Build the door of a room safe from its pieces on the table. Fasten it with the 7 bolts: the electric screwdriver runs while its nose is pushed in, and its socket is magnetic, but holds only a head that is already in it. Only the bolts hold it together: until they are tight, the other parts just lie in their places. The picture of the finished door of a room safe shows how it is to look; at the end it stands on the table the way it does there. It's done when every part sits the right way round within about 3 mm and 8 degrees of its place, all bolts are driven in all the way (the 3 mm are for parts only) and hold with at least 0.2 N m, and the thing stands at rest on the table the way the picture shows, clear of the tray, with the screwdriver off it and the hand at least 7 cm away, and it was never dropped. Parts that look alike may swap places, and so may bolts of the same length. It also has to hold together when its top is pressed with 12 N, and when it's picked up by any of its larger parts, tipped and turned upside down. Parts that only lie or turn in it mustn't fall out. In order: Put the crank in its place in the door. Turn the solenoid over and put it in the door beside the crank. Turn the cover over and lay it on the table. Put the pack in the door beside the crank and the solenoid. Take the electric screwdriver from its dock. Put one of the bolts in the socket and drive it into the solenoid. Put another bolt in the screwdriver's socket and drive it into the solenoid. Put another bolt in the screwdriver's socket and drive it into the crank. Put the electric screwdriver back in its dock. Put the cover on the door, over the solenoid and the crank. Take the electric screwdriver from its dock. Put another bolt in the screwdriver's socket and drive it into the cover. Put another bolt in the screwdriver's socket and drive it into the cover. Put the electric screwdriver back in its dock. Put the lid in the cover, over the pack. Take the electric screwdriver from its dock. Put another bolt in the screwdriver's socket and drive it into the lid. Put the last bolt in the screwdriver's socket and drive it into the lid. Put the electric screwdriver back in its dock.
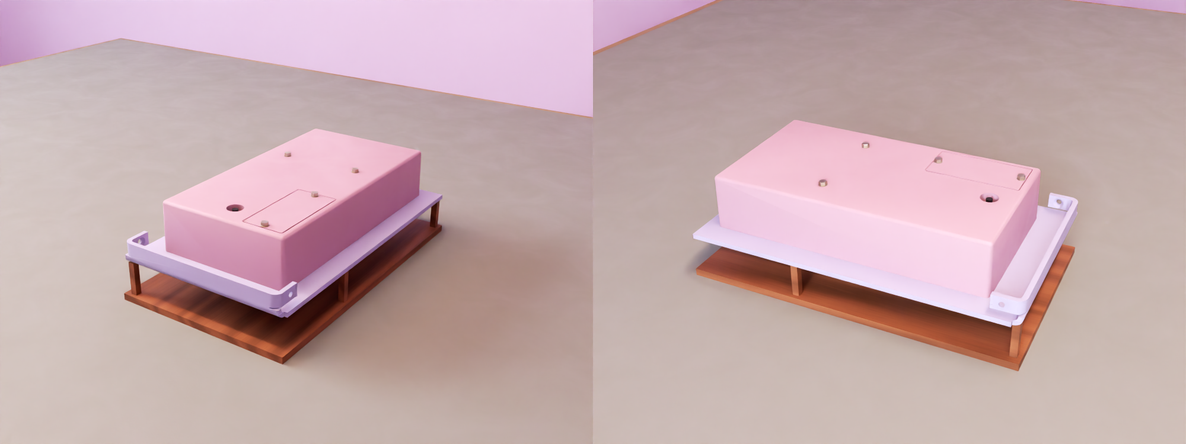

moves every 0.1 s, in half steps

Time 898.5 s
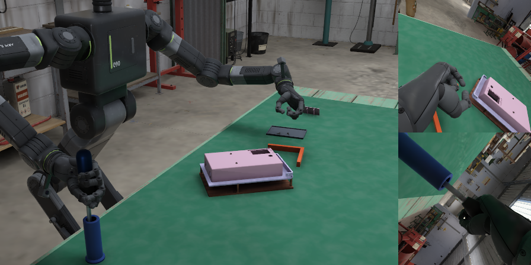C521 R437629484528505404595516528000t517550622i524558625m506550624r490538574l478536572e350562544 L575637648452549427414488549002t517466606i518440608m507457574r490460566l479461560e511620732

R503546500
R501534501
R501524501
R500512503
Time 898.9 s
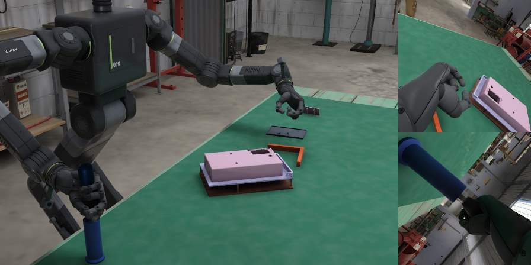C521 R437636484528505404595516528000t517550622i524558625m506550624r490538574l478536572e353566542 L575637648452549427414488549002t517466606i518440608m507457574r490460566l479461560e511620732

hold
hold
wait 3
R501500501
R503504503
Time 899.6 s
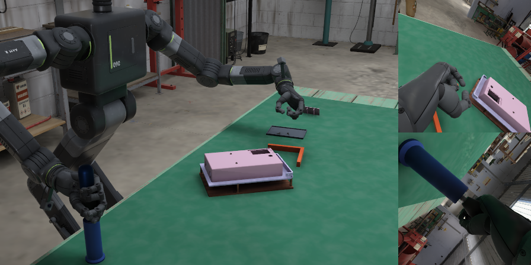C521 R437637484528505404595516528000t517550622i524558625m506550624r490538574l478536572e354566541 L575637648452549427414488549002t517466606i518440608m507457574r490460566l479461560e511620732

R501508504
R500508506
R498508504
R500506503
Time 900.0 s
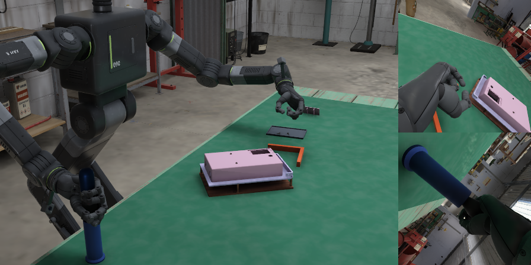C521 R437640485528505404594516528000t517550622i524558625m506550624r490538574l478536572e355568541 L575637648452549427414488549002t517466606i518440608m507457574r490460566l479461560e511620732

R501506501
R504506502
R503508503
R503508503
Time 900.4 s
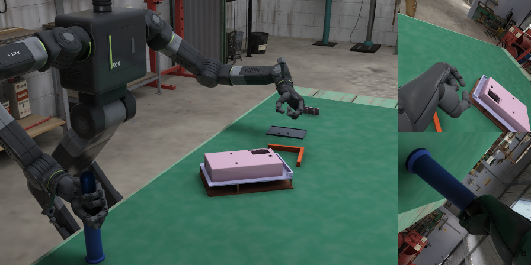C521 R437641485528505404595516528000t517550622i524558625m506550624r490538574l478536572e356569540 L575637648452549427414488549002t517466606i518440608m507457574r490460566l479461560e511620732

R500506503
hold
hold
R501498501
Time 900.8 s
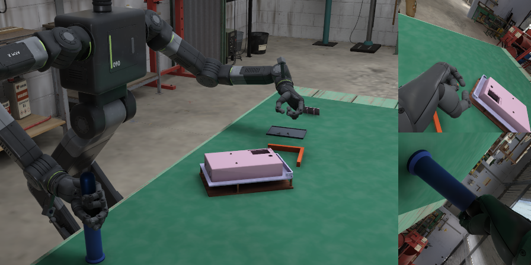C521 R437642485528506404594516528000t517550622i524558625m506550624r490538574l477536572e356569540 L575637648452549427414488549002t517466606i518440608m507457574r490460566l479461560e511620732

hold
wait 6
Rt499509496i499495498r500501494l501502491
Rt498499501i500504502m500501500r500501495l501502490
Rt497477505i500516503m500513503r500499508l501500496
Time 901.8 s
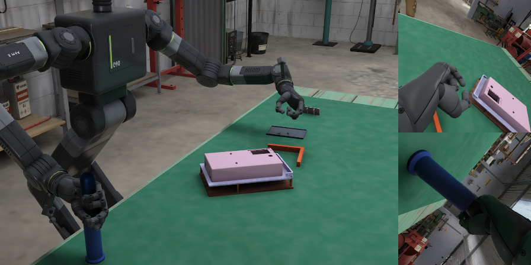C521 R437642485528506404594516529000t517549623i524561626m506551624r490538575l477536573e356569540 L575637648452549427414488549002t517466606i518440608m507457574r490460566l479461560e511620732

Rt496455505i500531503m501539505r497519536l500506519
Rt496447501i499535500m499551502r495552547l497534536
R500500500t501465498i497528497m497538499r497561537l491560530
Rt501476495i497518496r500547513l493557512
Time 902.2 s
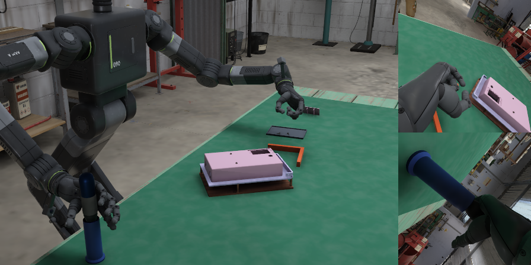C521 R438642485528506404594516529087t515498626i522599626m505600627r486590624l469580611e356569540 L575637648452549427414488549002t517466606i518440608m507457574r490460566l479461560e511620733

Rt501488497m498509497r502520500l500535495
Rr501512498l503512495
Rm500504499l502507496
hold
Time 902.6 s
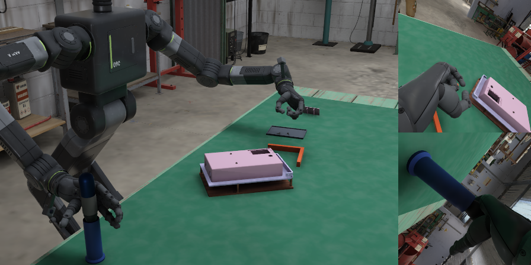C521 R437642485528506404595516528096t515488623i521605624m504606625r488605622l472600605e356569540 L575637648452549427414488549002t517466606i518440608m507457574r490460566l479461560e511620733

R498498504
R495496513
R488496525
R485494539
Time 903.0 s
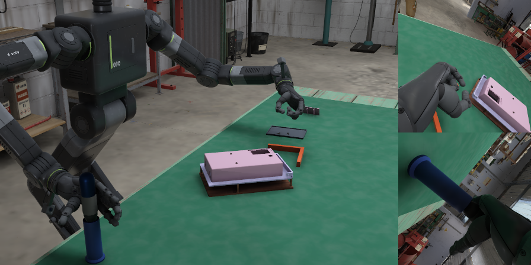C521 R436642488528506404595516528096t515488623i521605624m504606625r488607622l472603603e355568540 L575637648452549427414488549002t517466606i518440608m507457574r490460566l479461560e511620732

R481492549
R478488552
R475484557
R473478564
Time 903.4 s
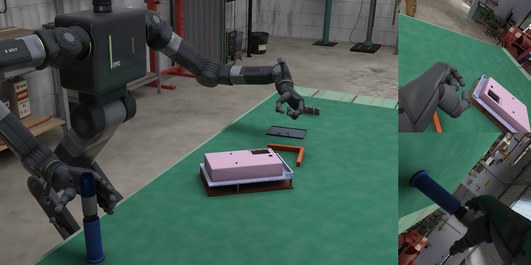C521 R431640498528506404594516528096t515488623i521605624m504606625r488607622l472603603e352564543 L575637648452549427414488549002t517466606i518440608m507457574r490460566l479461560e511620732

R474476569
R477476566
R485480553
R489486535
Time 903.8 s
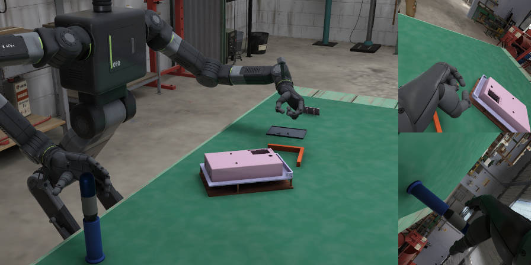C521 R427636509528506404594516528096t515488623i521605624m504606625r488607622l472603603e349559545 L575637648452549427414488549002t517466606i518440608m507457574r490460566l479461560e511620732

R494492517
R498498507
hold
hold
hold
